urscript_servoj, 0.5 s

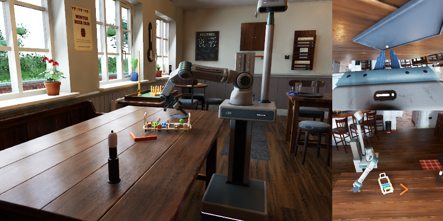R joints 68 76 -49 83 20 76 129, -84 -430 33, -33 66 -67, -90 -44 0, 14. Torso joints 529. Base. Camera 1813 111 444, -92 -34 -19, -35 94 0
servoj([1.1814, 1.3329, -0.8479, 1.4483, 0.3432, 1.3202, 2.2438])
rq_move(222)
set_torso([0.529])
set_base([0.000, 0.000, 0.0000])

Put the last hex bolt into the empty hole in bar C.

servoj([1.1933, 1.3921, -0.8461, 1.3725, 0.3176, 1.3948, 2.2646])
